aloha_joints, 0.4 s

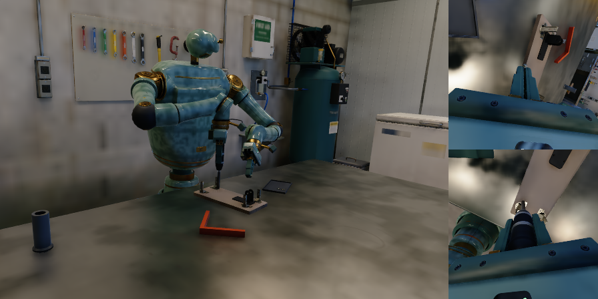R joints 79 33 -78 118 118 -123 79, 410 -112 139, -1 -1 -100, 71 -70 0, 33. L joints 48 33 -67 115 51 -63 -68, 466 0 73, 42 -59 -68, 18 -68 71, 2. Torso joints 283. Base. Camera 1353 -945 447, -72 66 -21, 67 75 4
[0.841, 0.570, -1.174, 2.015, 0.882, -1.098, -1.181, 0.02, 1.384, 0.580, -1.354, 2.054, 2.060, -2.143, 1.377, 0.30, 0.283, 0.000, 0.000, 0.000]

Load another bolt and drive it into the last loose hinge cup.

[0.930, 0.555, -1.357, 2.004, 0.610, -0.893, -1.707, 0.00, 1.370, 0.583, -1.349, 2.056, 2.041, -2.136, 1.370, 0.00, 0.282, 0.000, 0.000, 0.000]
